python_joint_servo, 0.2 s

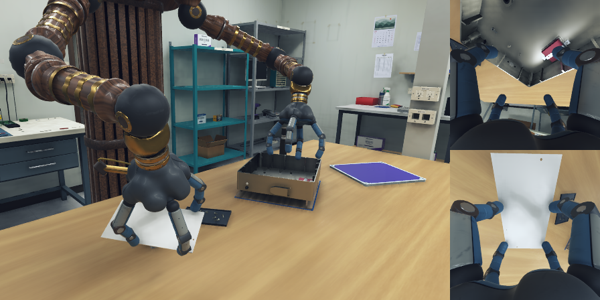R joints 44 59 -76 54 78 -97 -72, 716 -364 884, -30 32 -90, 22 94 26, 125, tips 0 -72 179, 75 3 179, 3 73 179, -74 -3 179. L joints 64 68 -106 105 71 -60 -27, 660 225 923, 17 -35 -92, -29 88 -38, 149, tips 0 84 179, 84 0 179, 0 -85 179, -84 0 179. Torso joints 467. Base. Camera 1220 -706 1198, -67 70 -25, 72 70 1
right.servo_j([0.767, 1.026, -1.324, 0.943, 1.365, -1.686, -1.249])
right.gripper.move(0.125)
right.move_thumb(0.000, -0.072, 0.179)
right.move_index(0.075, 0.003, 0.179)
right.move_middle(0.003, 0.073, 0.179)
right.move_ring(-0.074, -0.003, 0.179)
left.servo_j([1.113, 1.179, -1.844, 1.831, 1.246, -1.045, -0.480])
left.gripper.move(0.149)
left.move_thumb(0.000, 0.084, 0.179)
left.move_index(0.084, 0.000, 0.179)
left.move_middle(0.000, -0.085, 0.179)
left.move_ring(-0.084, 0.000, 0.179)
torso.move(0.467)
base.move(0.000, 0.000, 0.000)

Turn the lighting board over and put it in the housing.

right.servo_j([0.702, 1.017, -1.274, 0.864, 1.482, -1.752, -1.176])
right.gripper.move(0.110)
right.move_thumb(0.000, -0.062, 0.178)
right.move_index(0.059, 0.000, 0.178)
right.move_middle(0.000, 0.059, 0.178)
right.move_ring(-0.059, 0.000, 0.178)
left.servo_j([1.204, 1.121, -1.848, 1.873, 1.292, -0.944, -0.595])
left.move_index(0.085, 0.000, 0.179)
left.move_ring(-0.085, 0.000, 0.179)
